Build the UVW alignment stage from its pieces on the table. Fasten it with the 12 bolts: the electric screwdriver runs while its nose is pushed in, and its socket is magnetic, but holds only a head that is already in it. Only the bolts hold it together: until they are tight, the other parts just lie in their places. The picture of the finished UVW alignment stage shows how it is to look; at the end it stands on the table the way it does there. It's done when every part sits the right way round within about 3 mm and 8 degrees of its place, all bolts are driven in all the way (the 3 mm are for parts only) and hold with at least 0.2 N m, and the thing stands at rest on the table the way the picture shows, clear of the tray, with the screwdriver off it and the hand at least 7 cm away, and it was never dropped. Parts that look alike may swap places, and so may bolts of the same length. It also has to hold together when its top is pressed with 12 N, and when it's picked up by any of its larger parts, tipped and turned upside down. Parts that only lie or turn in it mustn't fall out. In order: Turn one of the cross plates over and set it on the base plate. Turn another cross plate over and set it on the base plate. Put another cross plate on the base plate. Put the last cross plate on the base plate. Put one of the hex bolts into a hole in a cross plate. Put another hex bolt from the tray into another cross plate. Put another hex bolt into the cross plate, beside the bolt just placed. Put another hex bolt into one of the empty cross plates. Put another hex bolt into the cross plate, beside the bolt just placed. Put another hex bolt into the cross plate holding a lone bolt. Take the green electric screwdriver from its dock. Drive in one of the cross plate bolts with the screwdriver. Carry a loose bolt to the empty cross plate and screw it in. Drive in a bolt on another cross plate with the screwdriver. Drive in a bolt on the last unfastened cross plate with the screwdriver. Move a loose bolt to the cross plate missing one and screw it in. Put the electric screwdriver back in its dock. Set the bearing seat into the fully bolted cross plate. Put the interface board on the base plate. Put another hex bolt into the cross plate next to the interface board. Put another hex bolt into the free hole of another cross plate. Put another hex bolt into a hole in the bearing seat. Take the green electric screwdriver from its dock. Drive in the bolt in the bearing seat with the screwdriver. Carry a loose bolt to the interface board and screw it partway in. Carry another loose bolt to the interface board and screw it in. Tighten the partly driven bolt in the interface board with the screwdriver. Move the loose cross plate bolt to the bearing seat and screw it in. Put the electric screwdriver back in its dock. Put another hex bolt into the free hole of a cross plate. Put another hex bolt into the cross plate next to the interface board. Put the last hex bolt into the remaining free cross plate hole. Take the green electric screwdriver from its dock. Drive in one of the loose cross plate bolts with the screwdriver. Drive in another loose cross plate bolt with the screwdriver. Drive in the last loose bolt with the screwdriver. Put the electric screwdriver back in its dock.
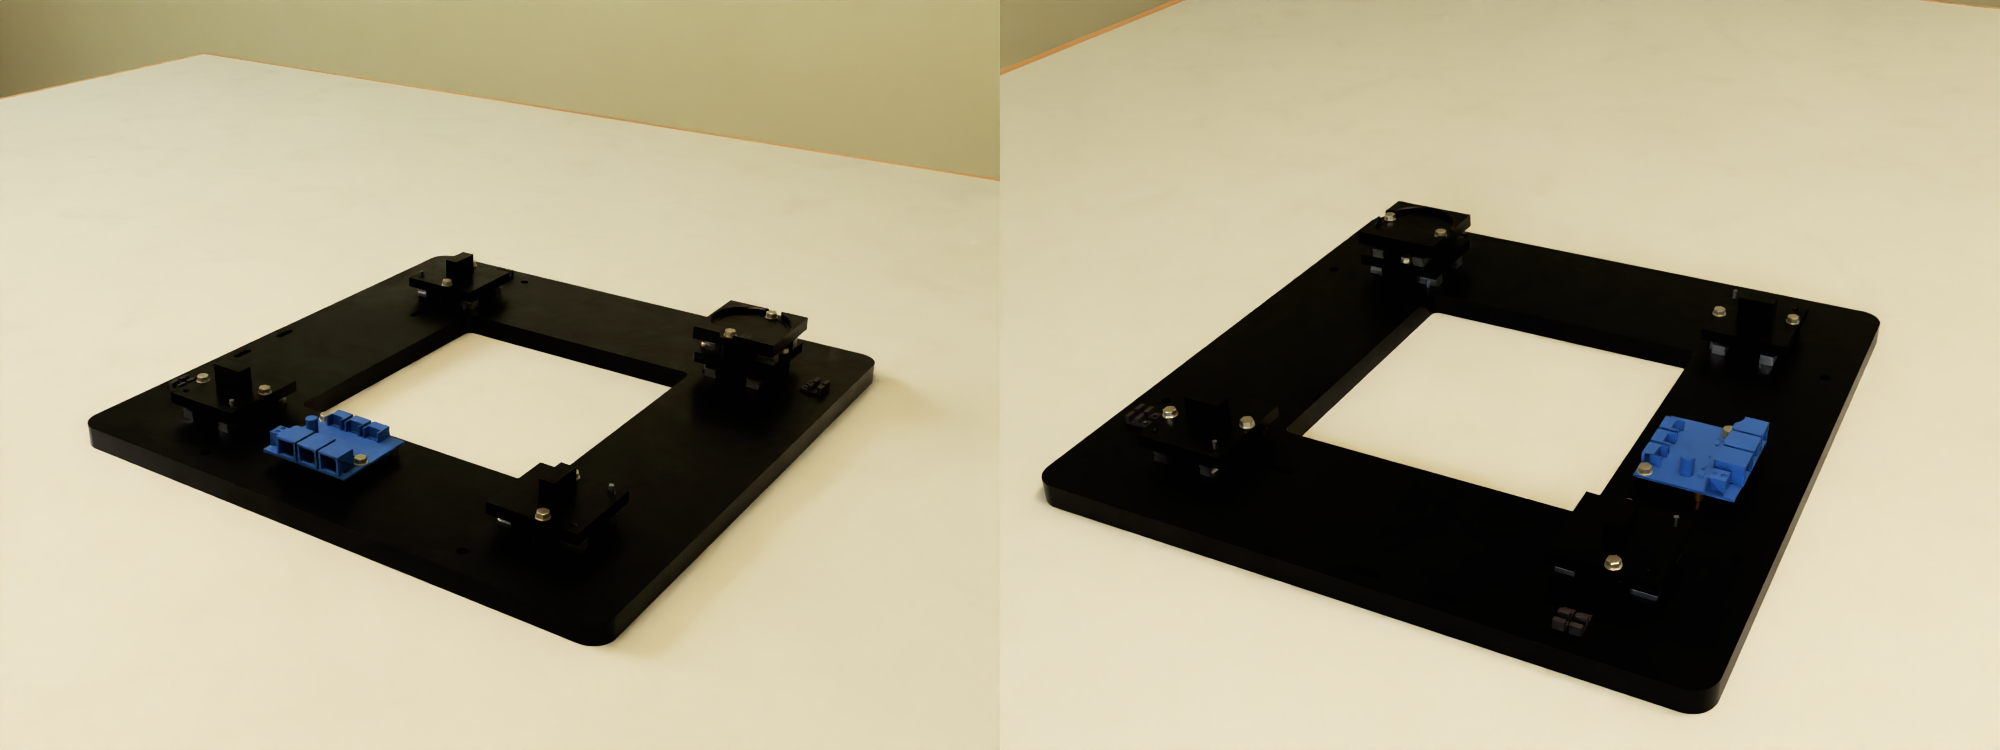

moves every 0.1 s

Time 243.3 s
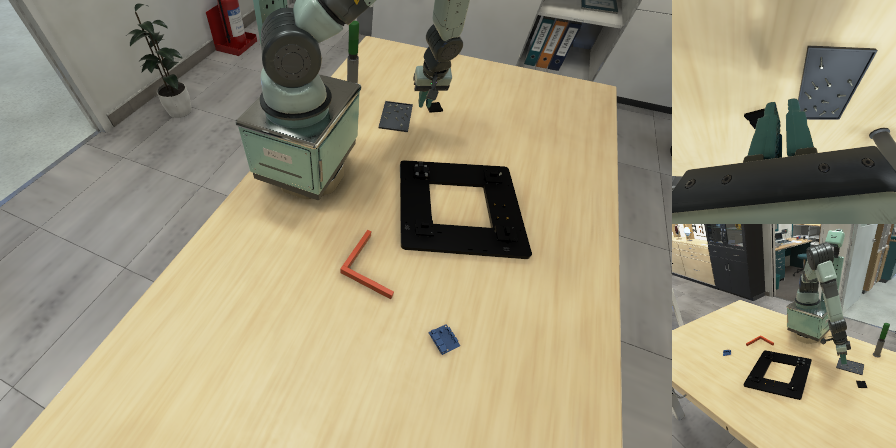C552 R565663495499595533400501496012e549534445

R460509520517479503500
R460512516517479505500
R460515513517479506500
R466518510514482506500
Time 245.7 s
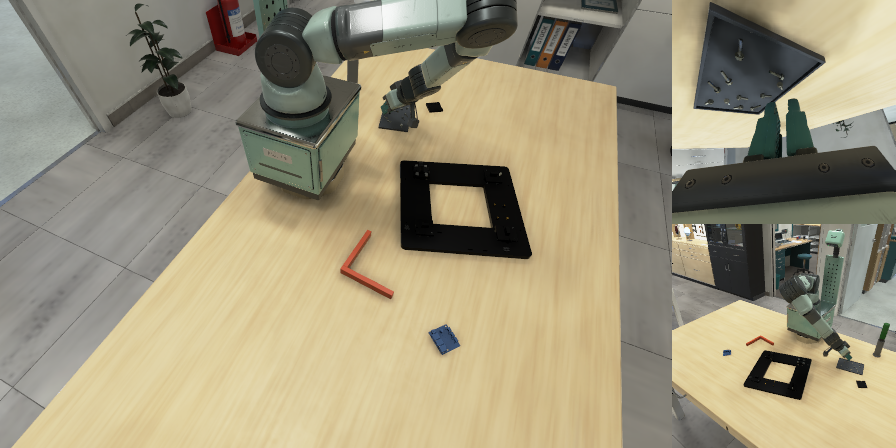C552 R540675505469576557412500452012e565567421

R500509501500498500500
R499513501500497500500
R499512500
R500509500
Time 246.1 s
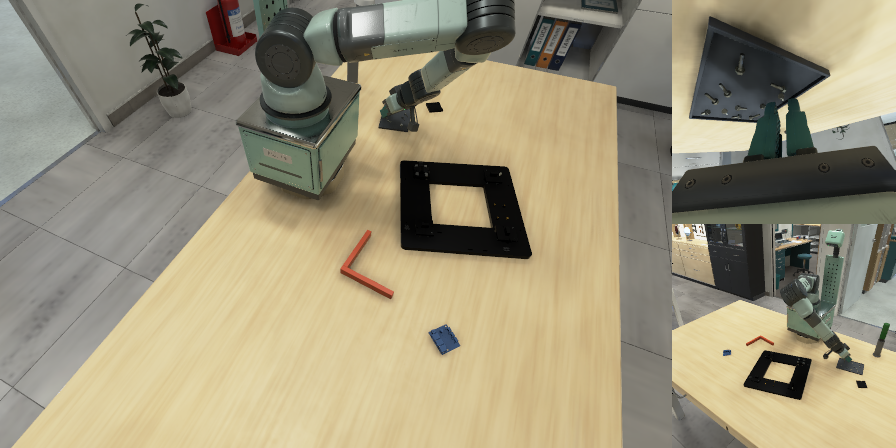C552 R540680506468576556413500450012e566571422

R500506500
R500504500
hold
R500501500500500499494
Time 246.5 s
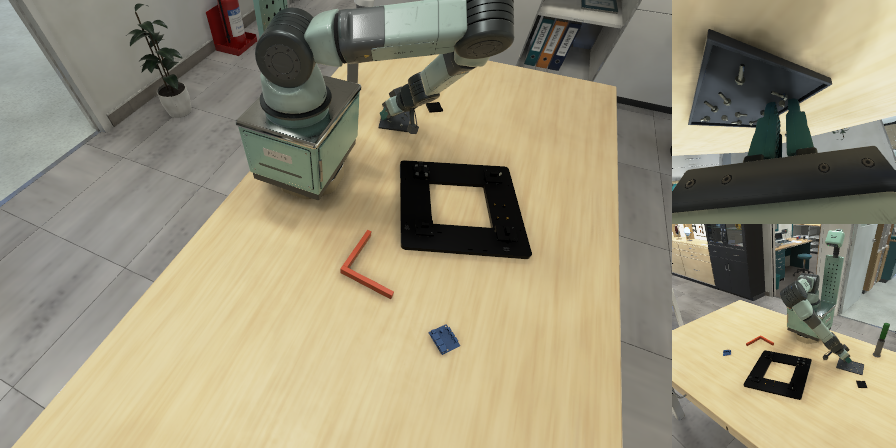C552 R540681506468576556413500450012e566573422

hold
hold
hold
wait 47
R501495500
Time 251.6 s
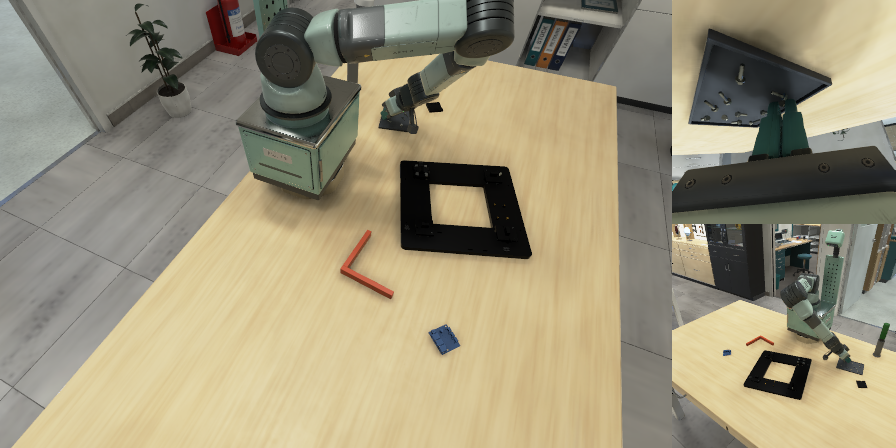C552 R540681506468577556413501450006e566572422

R501488500499501500500
R504481495496508499500
R508477488492517497500
R511479483490523496500
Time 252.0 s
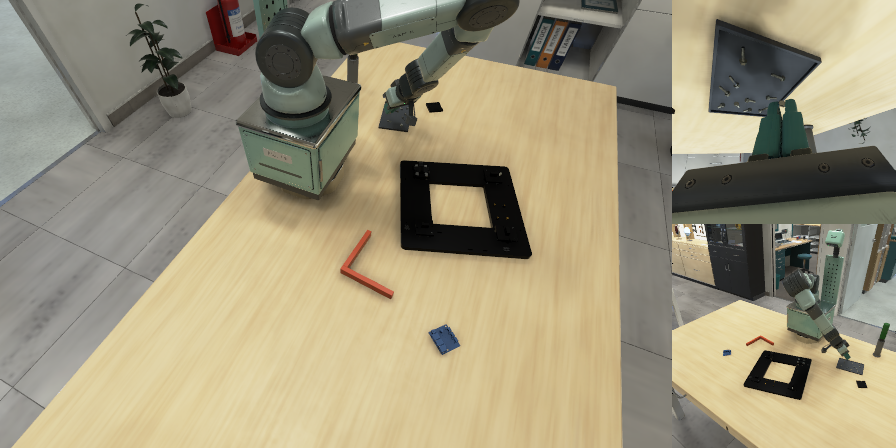C552 R542673502479582554406500465006e563560424

R511485482489525496500
R511489481488527497500e483462521
R511492480488526499500
R511494479489526500500
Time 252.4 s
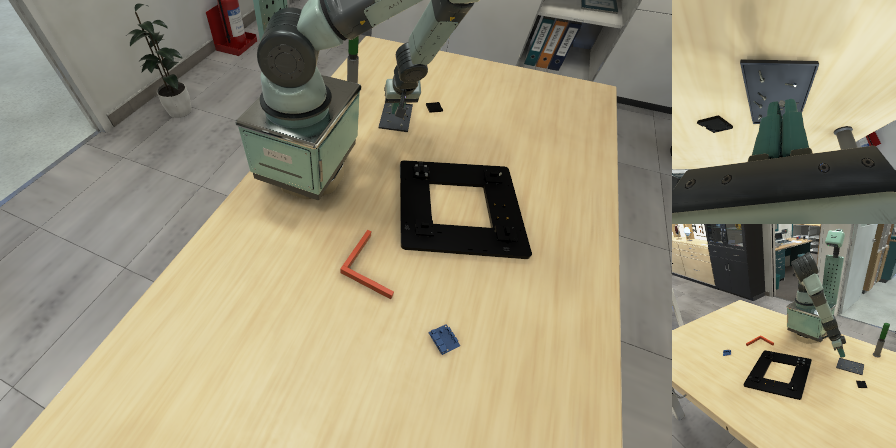C552 R547668494501590543400500503006e556544432

R510494479489526501500
R510495478490527502500
R511495478490527502500
R510495478491528503500
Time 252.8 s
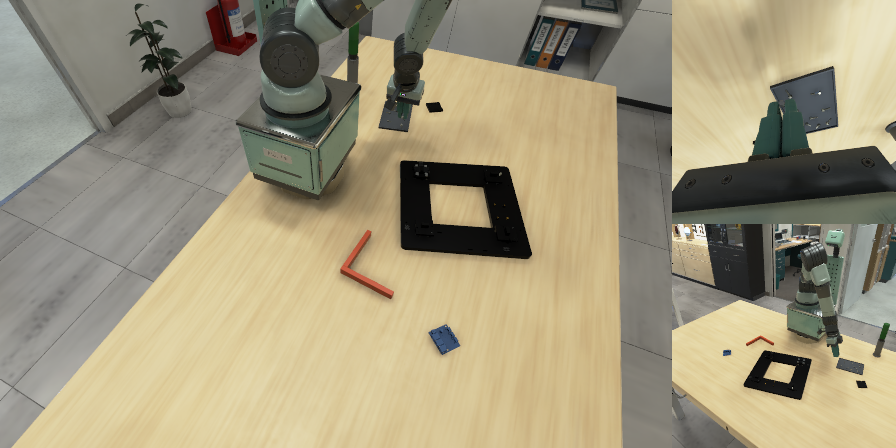C552 R551666484512596526409500542006e550534441

R509496479492527504500
R508496478493527505500
R509496477493527505500
R508497476494528506500
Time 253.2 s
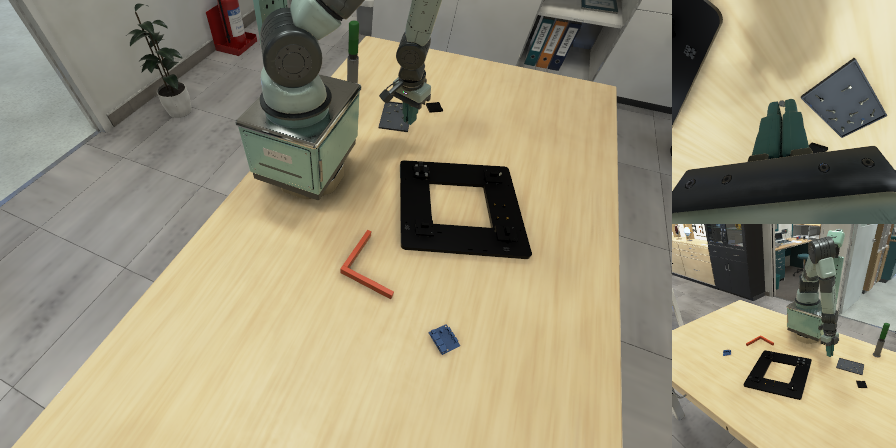C552 R555664474513599511434500575006e543528448

R508497476495528506500
R506497476497527506500
R506496475497528505500
R505497475498529505500
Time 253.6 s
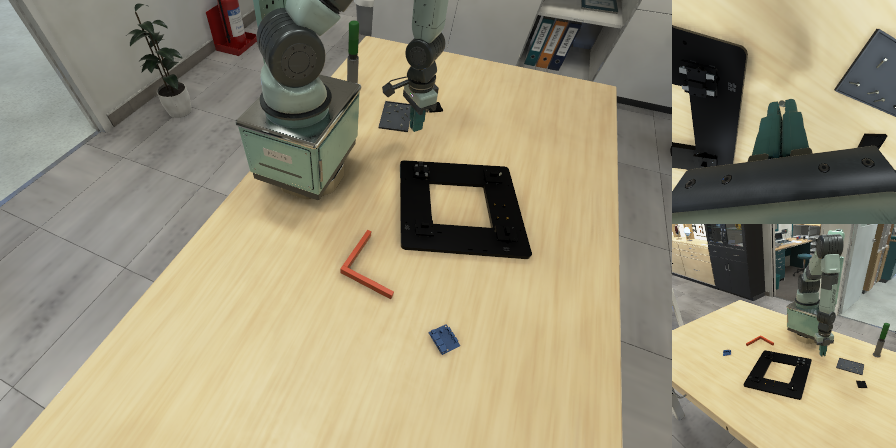C552 R557663464507600503470500595006e538525457

R505498476499528505500
R505499475499528504500e495503519
R504498475499529503500
R504499476500529503500
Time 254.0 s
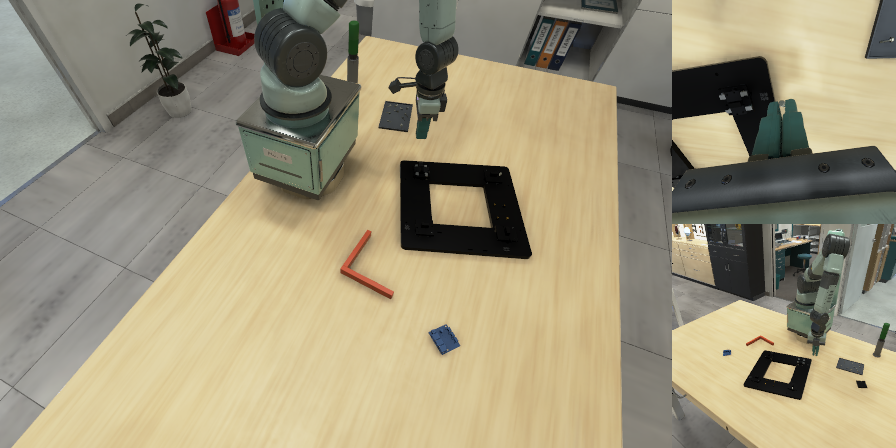C552 R559662453502600500513499599006e536525464

R504500475500529502500
R503500474500529501500
R502499474500529501500
R500500475500528501500
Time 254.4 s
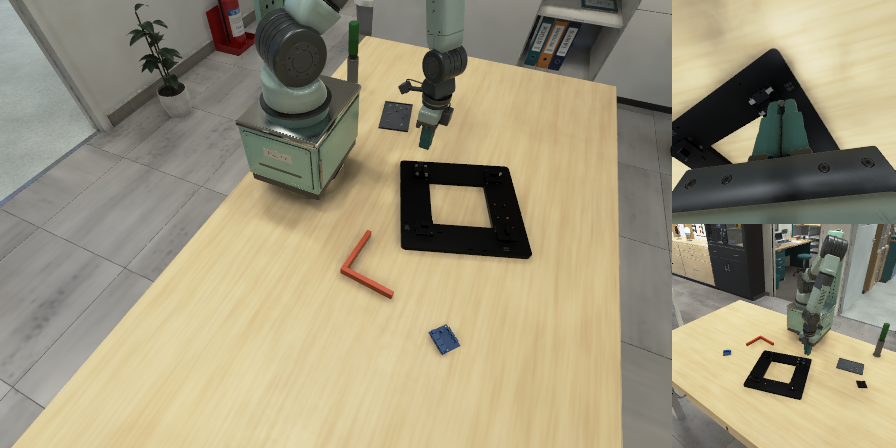C552 R560662443500600501553500585006e538527462

R500501474501528501500
R499501474502528502500e509506491
R500501473502529502500
R500501474503529502500
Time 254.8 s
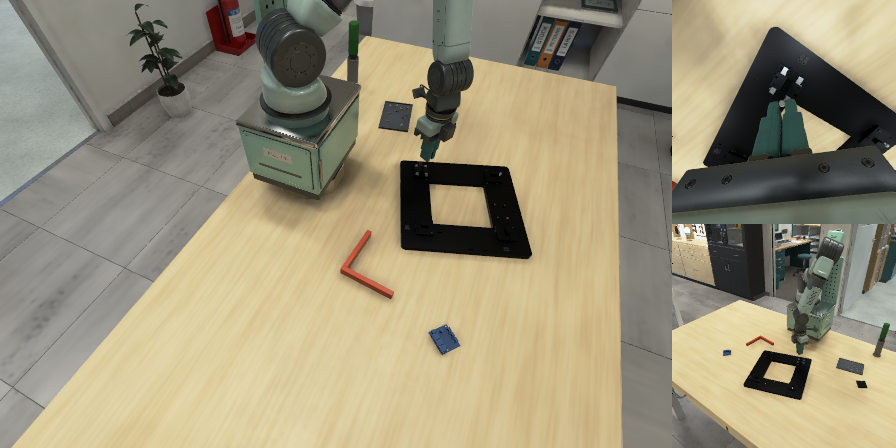C552 R559662432498600504583499556006e542529457

R499501475503529502500
R498501476504529502500
R498500476505528502500
R498500477507527501500e510505477
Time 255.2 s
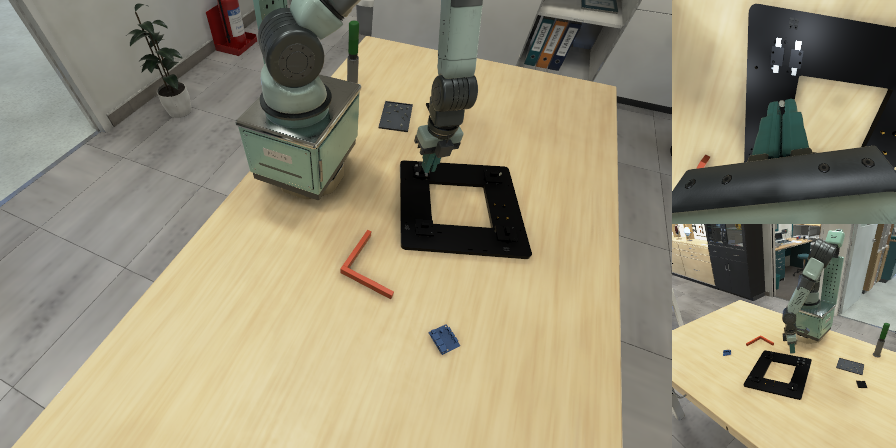C552 R558662421499599511599499517006e546531449

R497501476507528501500
R496502477507528500500
R496503478508528499500
R495503478508528498500
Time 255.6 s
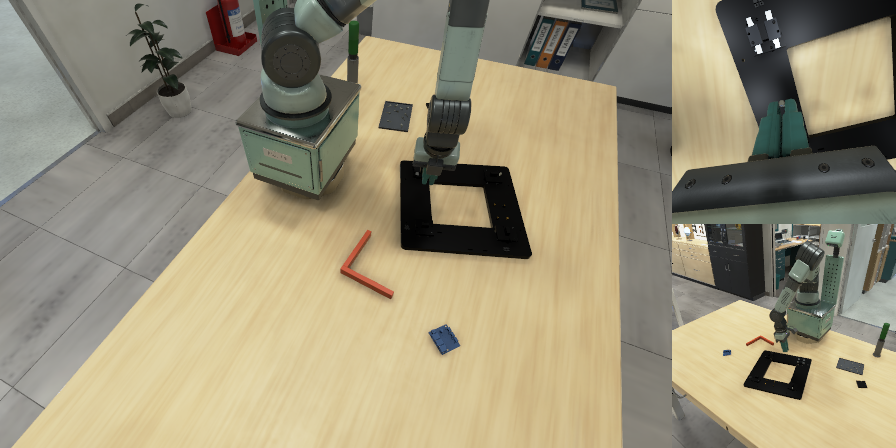C552 R557663412507597522597499475006e549533437

R494503478508527497500
R494503477509527496500e504508465
R494503478509527495500
R494504478508527494500
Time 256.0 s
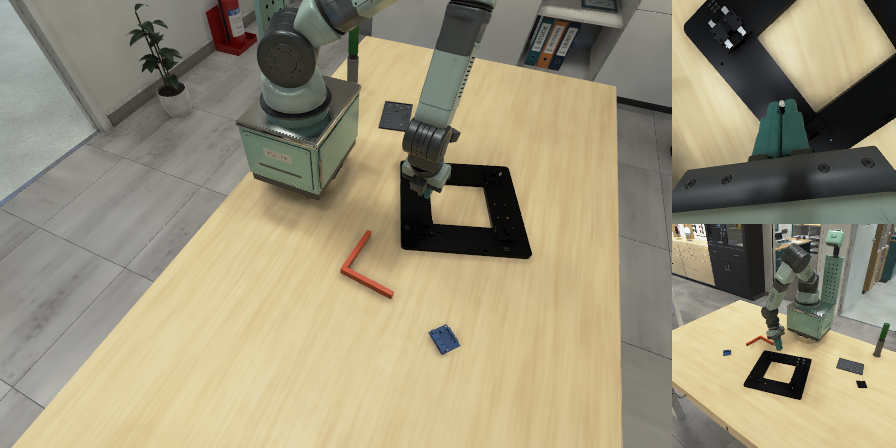C552 R554665402523593528579499439006e551536421

R495504479508526493500
R494504479507526492500
R492505479507527491500
R492506480506526489500
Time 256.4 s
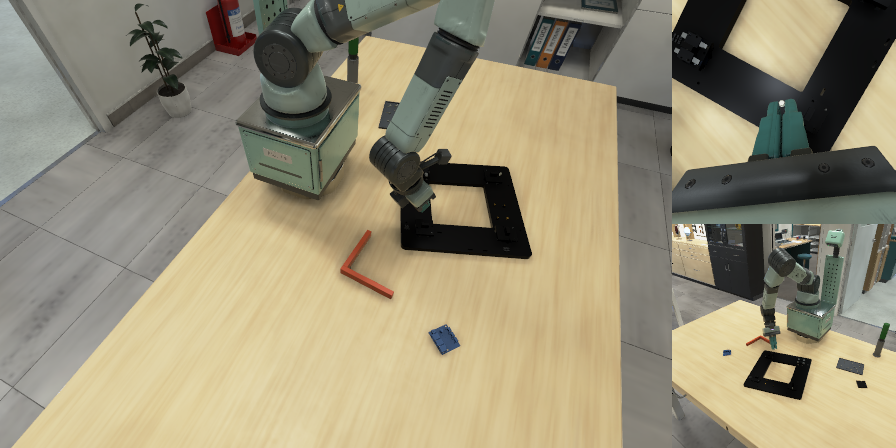C552 R551667393545586524549499413006e550541405

R491508480505526489500e499526462
R492511481504524489500
R493514484503521490500
R496515490502514493500
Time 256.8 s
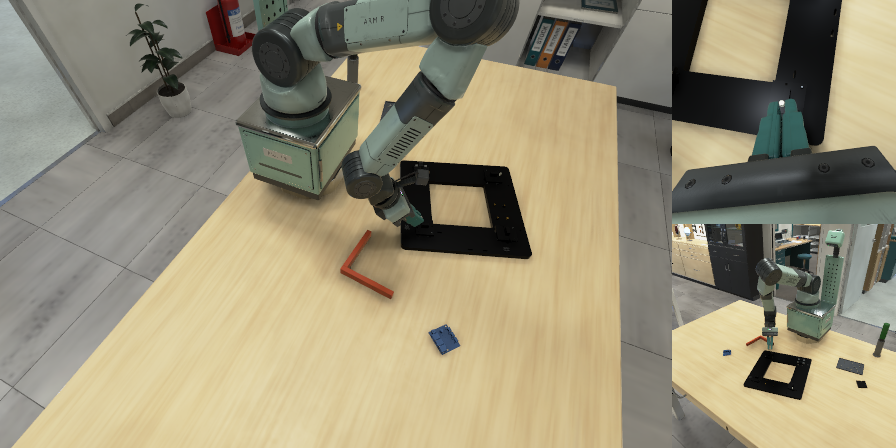C552 R548672386563577510518499402006e549553389

R498514497
R499509500500501499500
hold
hold
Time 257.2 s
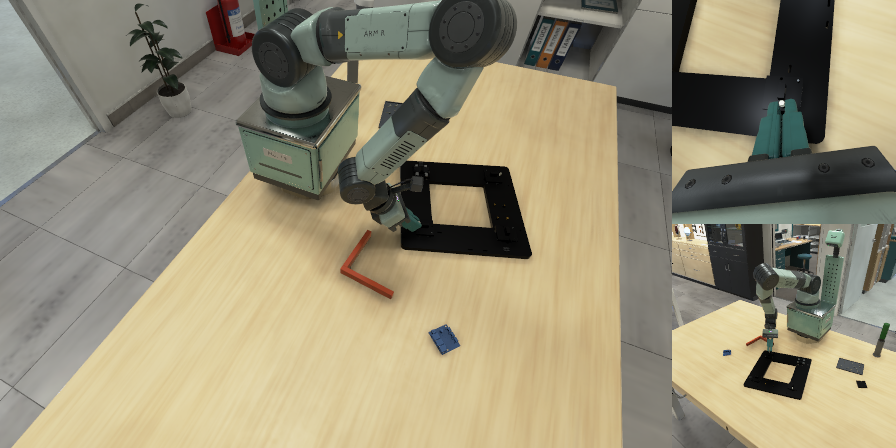C552 R547675386565576509516499401006e549559386

hold
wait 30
R500502500
R499503500
R499503500
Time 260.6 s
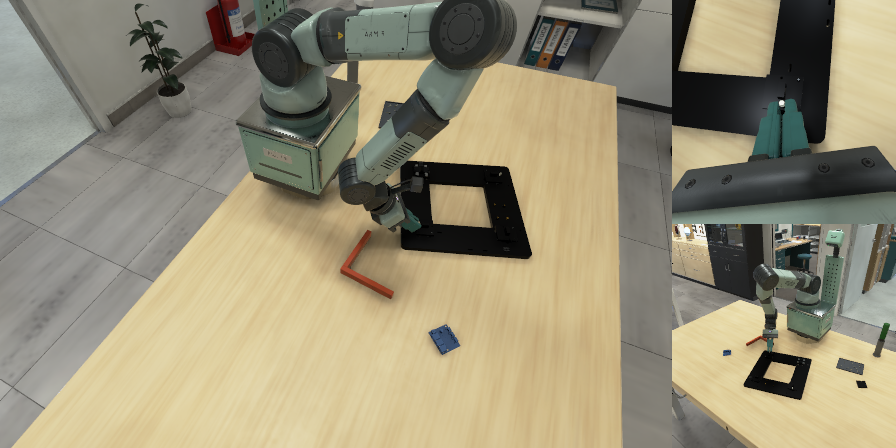C552 R547676386565576509516499401006e549560385

R500502500
R500502500
R500502500
R500503500
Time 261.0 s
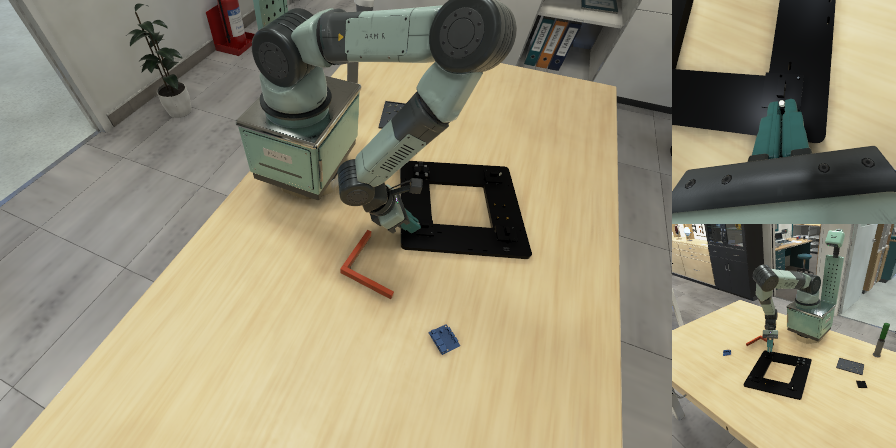C552 R547676386565576509516498401006e549561385

hold
R500501500
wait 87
R500501500
R500502500500500500506
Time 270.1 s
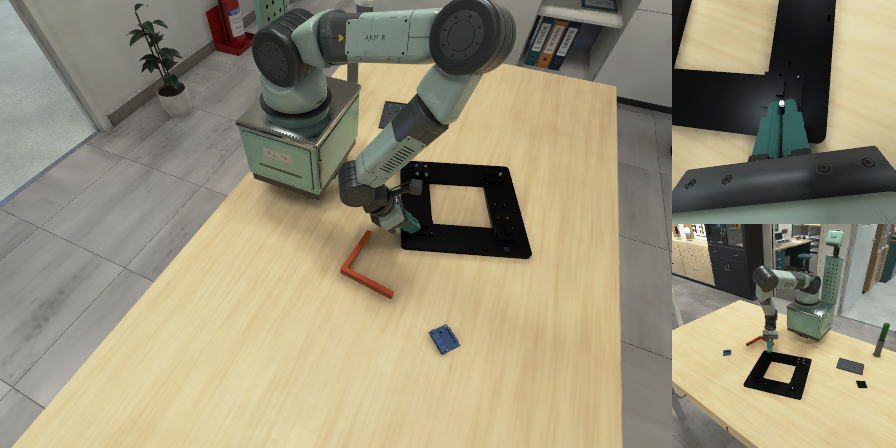C552 R547677386565576509516499401006e550562385

hold
hold
hold
hold
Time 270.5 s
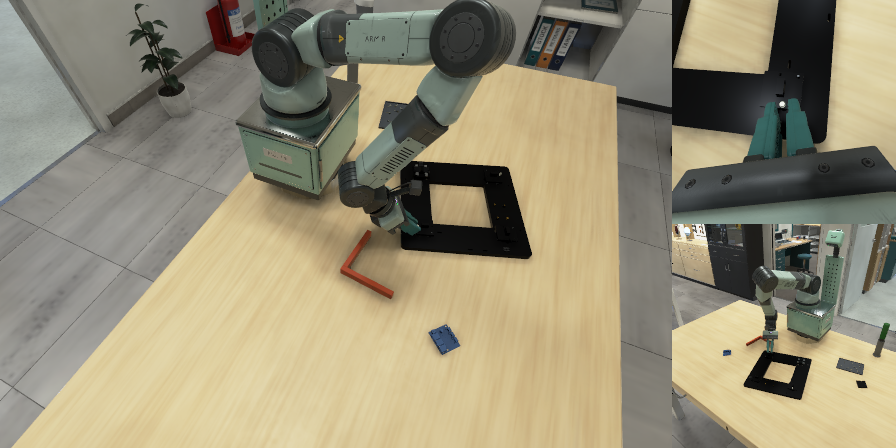C552 R547678386565576509516499401012e550562385

R498494500
R497487501
R501481508499497506500
R507477517498493513500
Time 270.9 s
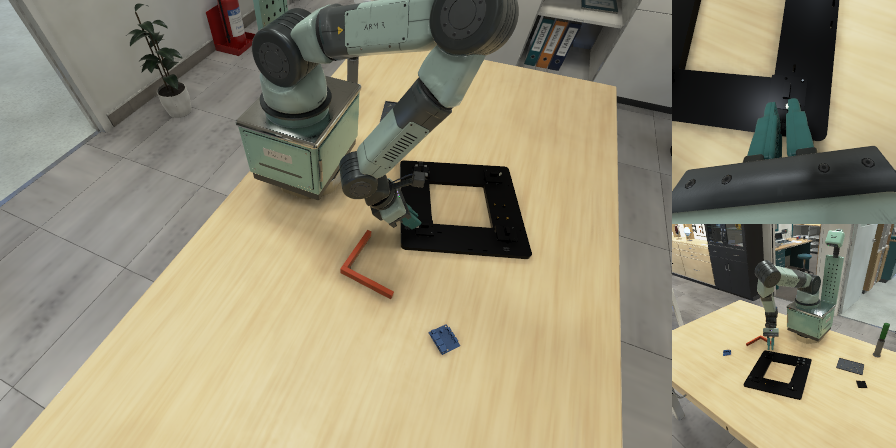C552 R547672388560579510519499402012e549556388

R512477526496489518500
R514483530494487520500
R514488534493486520500e493459568
R513491536492485520500
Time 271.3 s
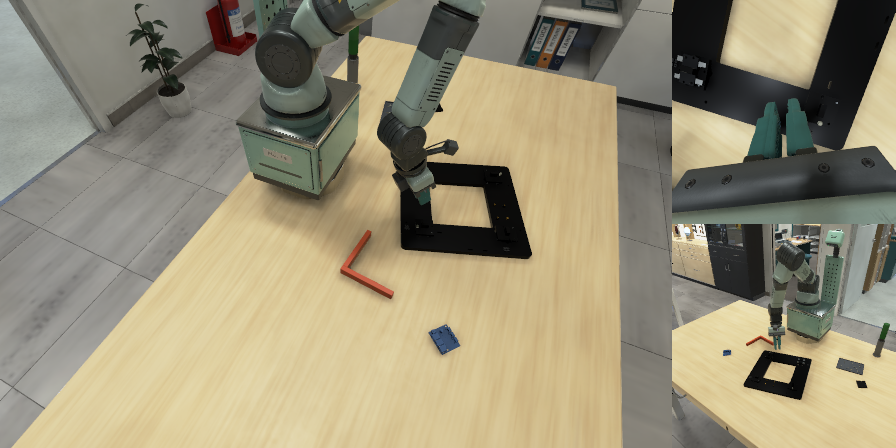C552 R553665401533594512537499407012e548535415

R513493539492485518500
R513494540491484516500
R510496535492486512500
R509497531494488509500
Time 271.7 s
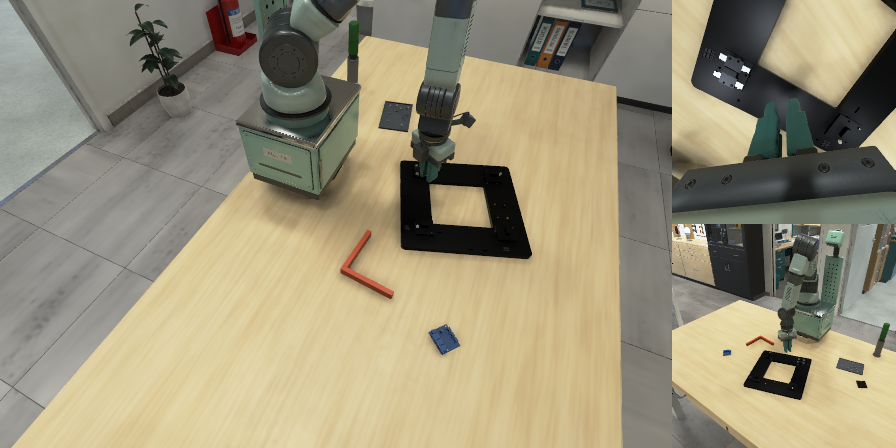C552 R558663417510599506557499418012e543526431

R507498527496490507500
R506499526496490505500
R504499533496488504500
R503499541497485504500
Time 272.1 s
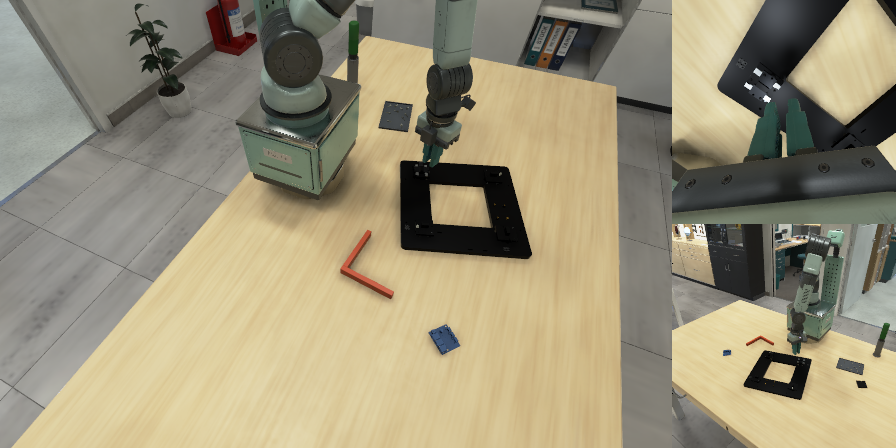C552 R561662430502600501570499429012e542525444

R502501547497483503500
R501502550497482503500
R500503550496482503500
R499503551494482504500
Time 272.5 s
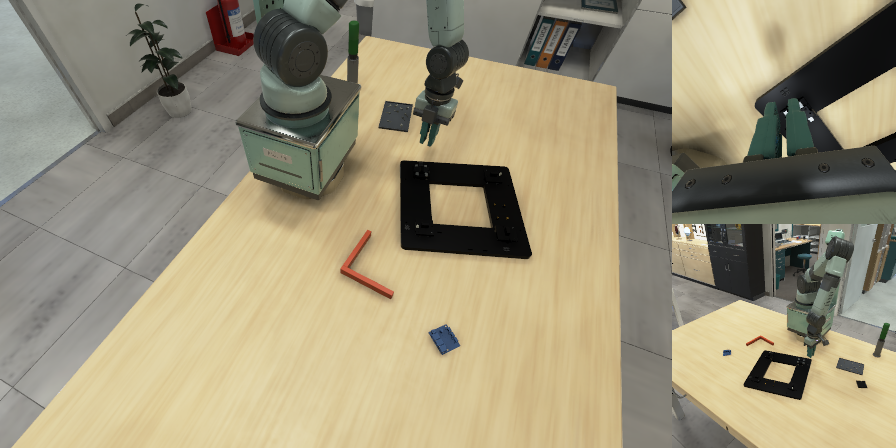C552 R562663451498600495587499450012e537529468

R497503551491482505500
R494503548488483505500
R492505546486483505500
R490508545484483504500
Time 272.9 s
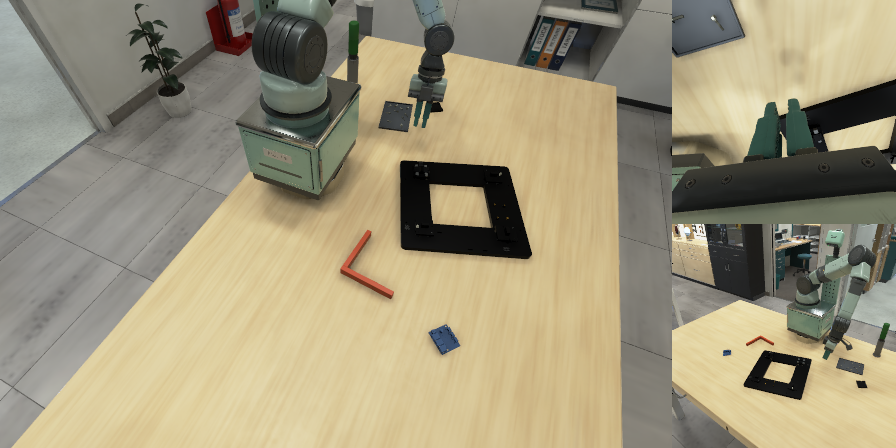C552 R560664472494597476596500474012e521539497

R487512545481483504500
R486514543480484503500
R487516536482486502500
R488518529484489501500
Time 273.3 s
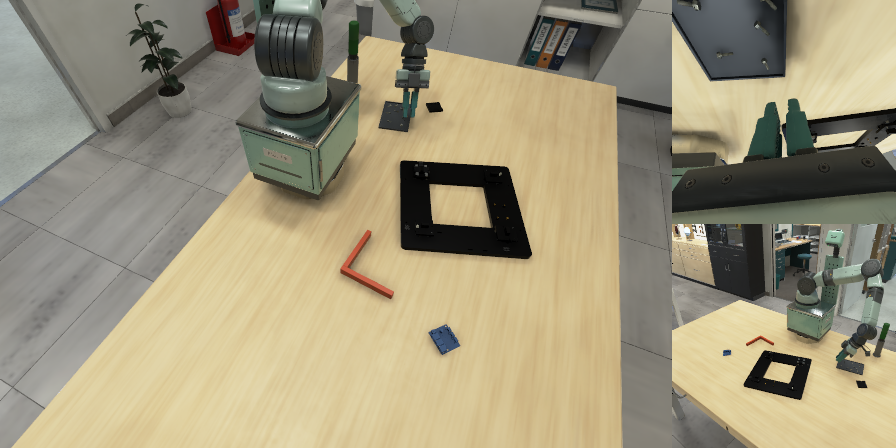C552 R554671489498586449600500496012e501559517

R491517518488493500500
R496513508495496500500
R499508503
R500503501500500500500
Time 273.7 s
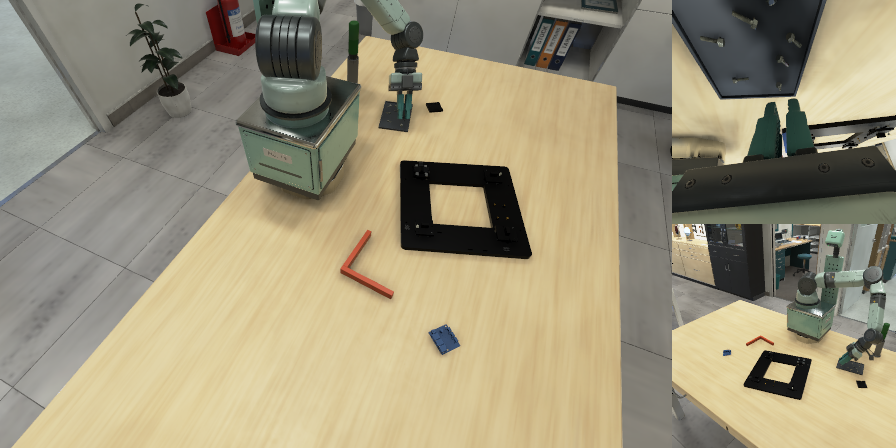C552 R553675492500582443600500501012e495569521

hold
hold
hold
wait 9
R500502500
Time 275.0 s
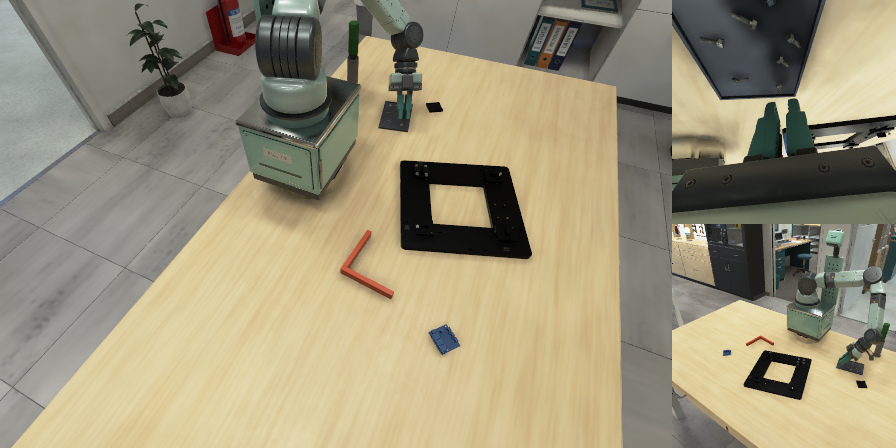C552 R553675492500582443600500500012e495569521

R500507500
R499512500
R499513500
R499511500
